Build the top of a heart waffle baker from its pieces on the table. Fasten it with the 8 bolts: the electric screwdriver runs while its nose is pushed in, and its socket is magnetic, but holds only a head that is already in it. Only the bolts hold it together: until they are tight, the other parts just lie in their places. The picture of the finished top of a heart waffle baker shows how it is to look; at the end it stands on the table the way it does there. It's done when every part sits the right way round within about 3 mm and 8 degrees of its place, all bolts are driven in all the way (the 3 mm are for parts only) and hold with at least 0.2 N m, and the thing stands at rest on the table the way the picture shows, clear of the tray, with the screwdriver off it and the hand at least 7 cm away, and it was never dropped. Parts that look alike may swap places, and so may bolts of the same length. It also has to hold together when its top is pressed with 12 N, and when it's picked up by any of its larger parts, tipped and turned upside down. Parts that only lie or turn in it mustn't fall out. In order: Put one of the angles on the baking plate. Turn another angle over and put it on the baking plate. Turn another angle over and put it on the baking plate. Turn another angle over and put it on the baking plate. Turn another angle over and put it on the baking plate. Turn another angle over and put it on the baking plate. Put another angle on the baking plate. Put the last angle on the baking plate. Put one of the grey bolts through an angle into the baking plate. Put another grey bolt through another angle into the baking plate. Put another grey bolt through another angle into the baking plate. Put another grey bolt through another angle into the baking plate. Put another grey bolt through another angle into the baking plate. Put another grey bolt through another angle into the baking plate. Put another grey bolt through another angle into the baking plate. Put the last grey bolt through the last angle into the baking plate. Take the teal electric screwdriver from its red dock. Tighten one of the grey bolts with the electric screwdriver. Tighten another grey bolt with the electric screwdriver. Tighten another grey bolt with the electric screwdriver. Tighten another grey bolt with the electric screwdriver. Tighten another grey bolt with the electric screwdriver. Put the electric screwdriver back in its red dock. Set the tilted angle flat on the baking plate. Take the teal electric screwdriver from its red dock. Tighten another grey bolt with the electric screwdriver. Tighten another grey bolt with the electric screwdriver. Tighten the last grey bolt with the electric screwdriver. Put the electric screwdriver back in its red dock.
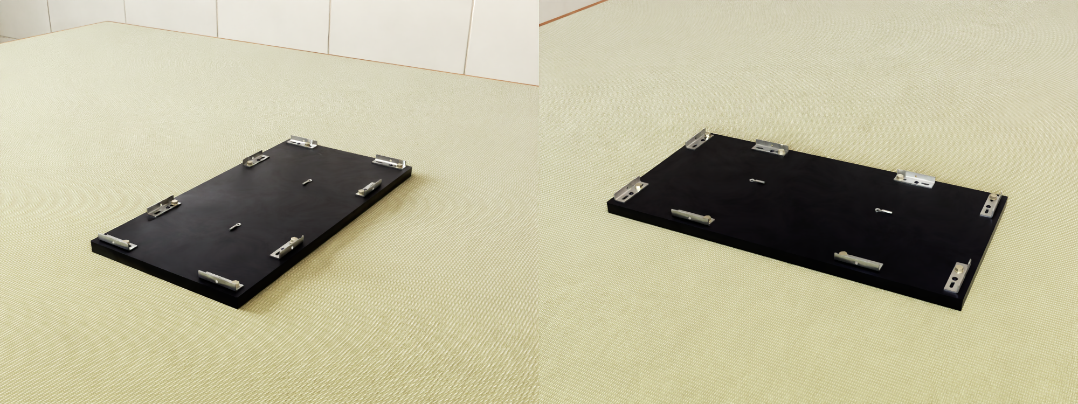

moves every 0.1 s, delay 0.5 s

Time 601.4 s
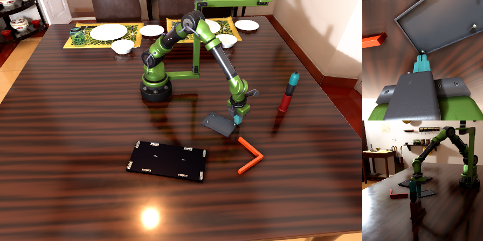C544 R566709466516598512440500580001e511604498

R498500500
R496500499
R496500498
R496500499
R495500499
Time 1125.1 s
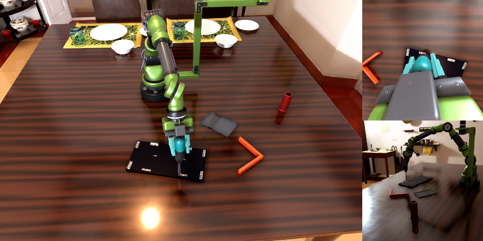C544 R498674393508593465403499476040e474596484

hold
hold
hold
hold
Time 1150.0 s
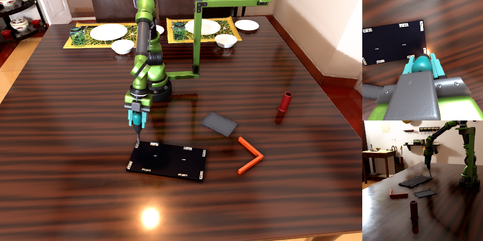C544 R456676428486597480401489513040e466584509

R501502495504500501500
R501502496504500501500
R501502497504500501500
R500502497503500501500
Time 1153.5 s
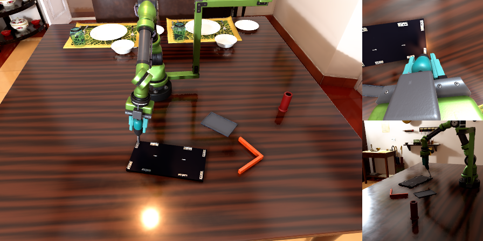C544 R457677424483598493402484511040e468587498

R496499510492500497500
R495499511492500496500
R495498511491500496500
R495498511491500496500
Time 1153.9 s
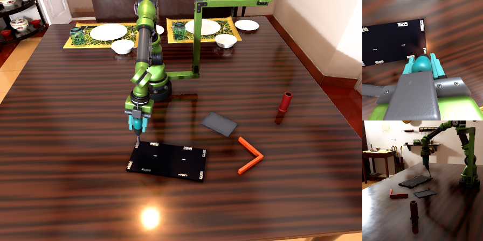C544 R457677425484598490402485511040e468587500

R495498510492500497500
R496498509493500497500
R497498506496500498500
R498498503498501499500
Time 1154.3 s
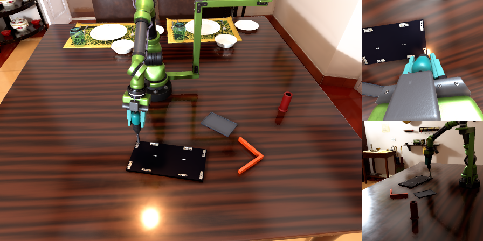C544 R455676429490597478401492512040e466584509

hold
R500499500
hold
R500500500
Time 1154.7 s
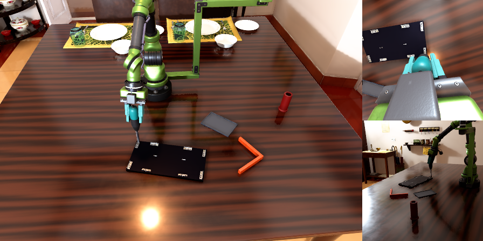C544 R453675434495594466401499513040e464582519

hold
hold
hold
hold
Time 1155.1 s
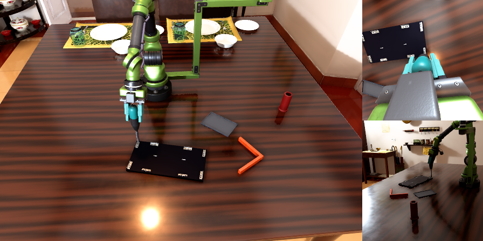C544 R452675434495594465401500514040e464582521

hold
hold
hold
hold
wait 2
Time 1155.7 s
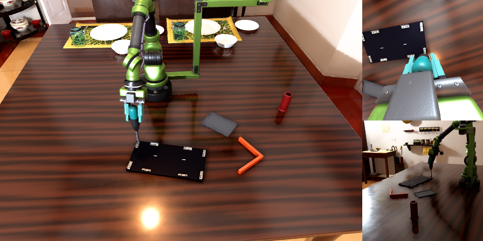C544 R453675434495594465401500514040e464582520

hold
hold
hold
hold
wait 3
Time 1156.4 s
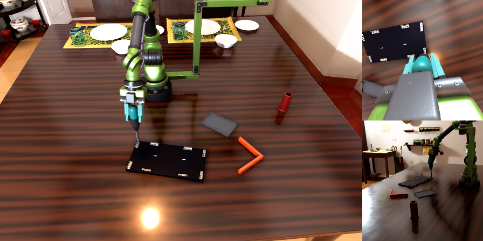C544 R453675434495594465401500514040e464582520

hold
hold
hold
hold
R500500501
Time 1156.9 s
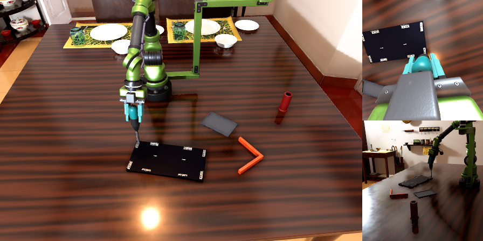C544 R453675434495594465401500514040e464582520

hold
hold
R499500500
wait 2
R499500499
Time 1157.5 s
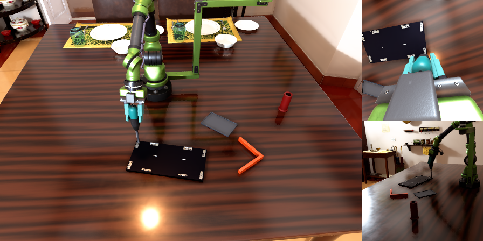C544 R453675434495594465401500514040e464582521

R500500499
R501499499
hold
R501499500
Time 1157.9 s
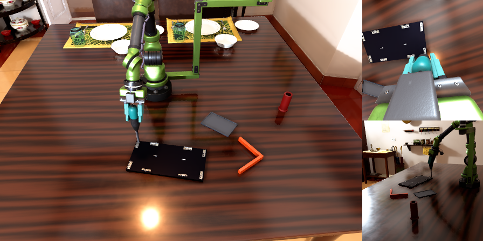C544 R452675434496594465401500513040e464582521

hold
R501500501
hold
R500500501
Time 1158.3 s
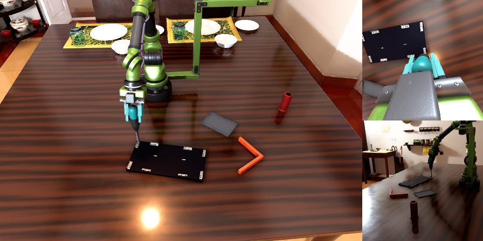C544 R453675434495594466401500514040e464582520

hold
hold
R500499500
R500500500
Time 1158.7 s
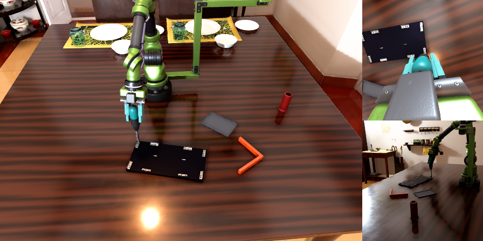C544 R453675434495594465401499514040e464582520

hold
hold
hold
hold
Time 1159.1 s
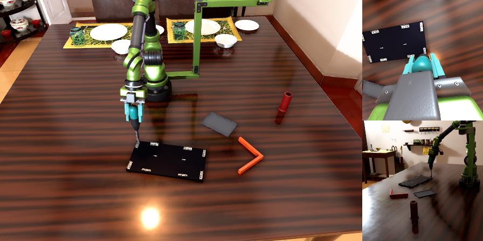C544 R453675434495594465401500513040e464582521

hold
hold
hold
hold
R500501500
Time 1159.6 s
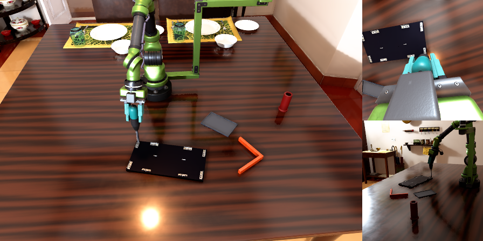C544 R453675434495594465401500514040e464582521

R500503500
R500504500
R500504500
R500504500
hold
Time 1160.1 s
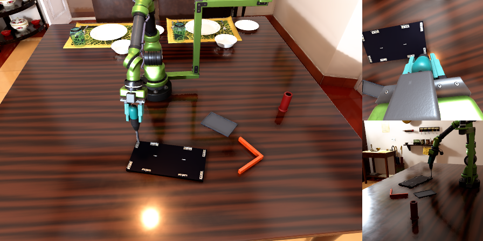C544 R453675434495594465401500514040e464582521

hold
hold
hold
hold
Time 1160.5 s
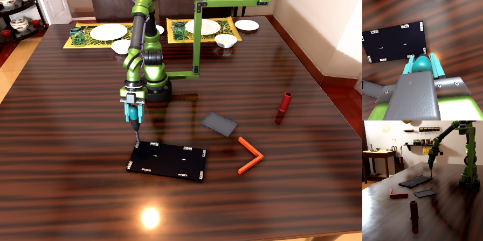C544 R453676434495594465401500513040e464582520

hold
hold
hold
hold
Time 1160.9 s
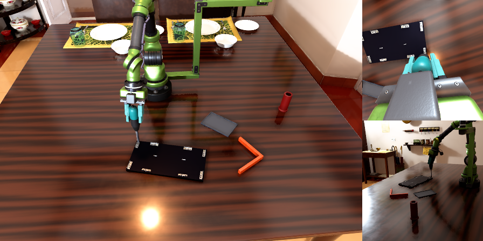C544 R453676434495594465401500514040e464582520

R500502500
R500500500
R500499500
R500499500
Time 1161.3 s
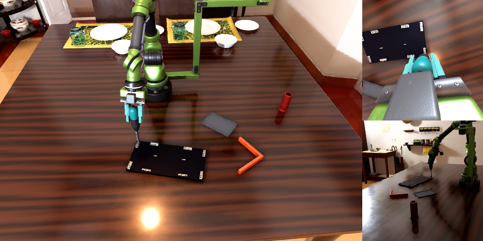C544 R453676434495594465401500514040e464582520

R500498500
hold
hold
hold
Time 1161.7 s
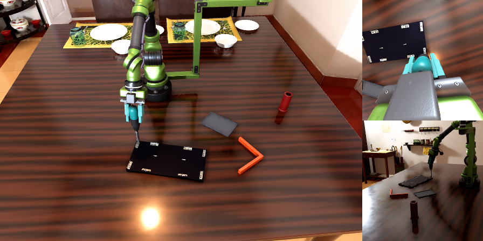C544 R453675434495594465401500514040e464582520

R500499500
hold
hold
hold
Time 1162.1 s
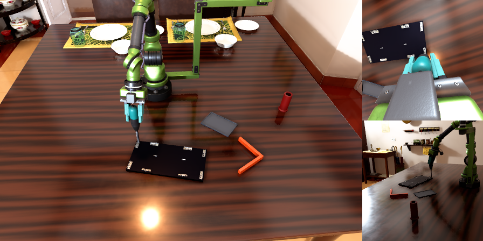C544 R453675434495594465401500514040e464582520

hold
hold
hold
hold
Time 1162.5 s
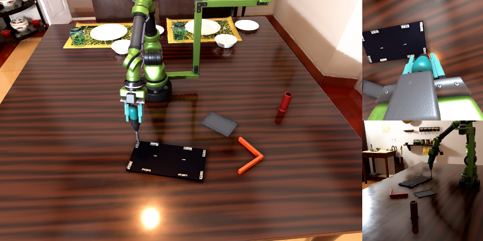C544 R453675434495594465401500514040e464582520

R500501500
R500503500
R500506500
R500507501
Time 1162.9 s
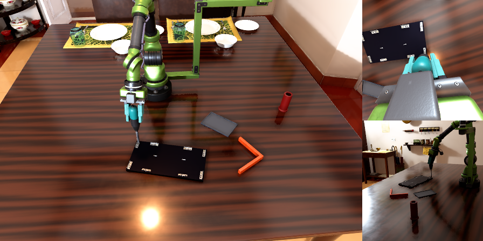C544 R453675434495594465401500514040e464582520

R500506501
hold
R500504500
hold
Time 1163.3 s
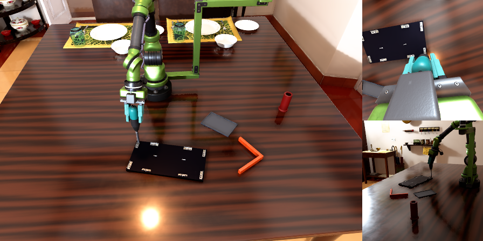C544 R453676434495594465401500514040e464582520

hold
hold
hold
R500505500
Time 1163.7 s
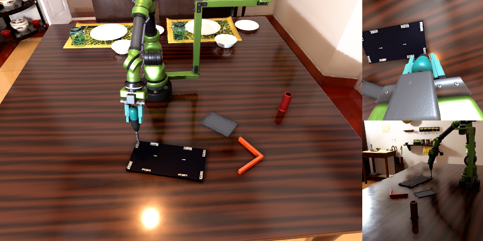C544 R453676434495594465401500513040e464582520

hold
hold
R500504501
hold
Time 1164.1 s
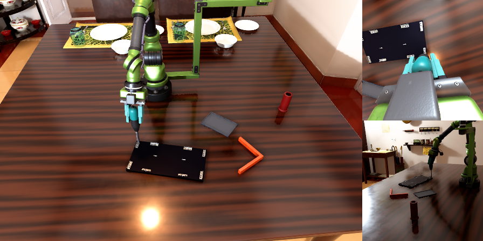C544 R453676434495594465401500514040e464582519

hold
R500505500
hold
hold
